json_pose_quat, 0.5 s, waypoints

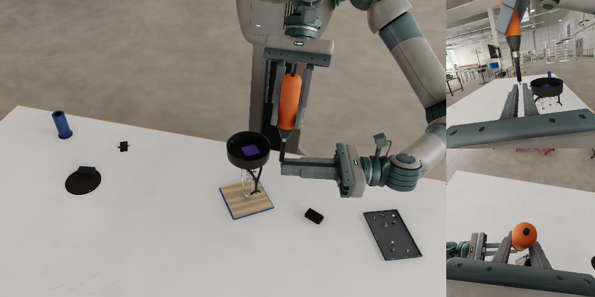R 651 90 1129, 58 0 -82, 0 -100 0, 36. L 637 103 987, 17 -99 -1, -99 -17 0, 12. Base. Camera 1274 125 1626, -71 -19 -68, -26 97 -1
{"right": {"position": [0.651, 0.090, 1.129], "rotation": [0.001, -0.953, 0.001, -0.304], "gripper": 0.036}, "left": {"position": [0.637, 0.103, 0.987], "rotation": [0.452, 0.543, -0.458, 0.539], "gripper": 0.012}, "base": [0.000, 0.000, 0.000]}

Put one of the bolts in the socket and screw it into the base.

{"right": {"position": [0.650, 0.090, 1.131], "gripper": 0.026}, "left": {"position": [0.636, 0.109, 0.974], "rotation": [0.447, 0.551, -0.463, 0.532]}}
